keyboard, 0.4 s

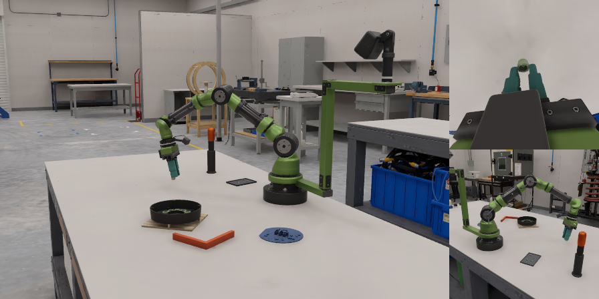R -212 456 1996, 20 98 -4, 21 0 98, 19. Camera 513, 0 17 98, 100 0 0

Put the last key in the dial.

> d3 r12 s93 e3 x8
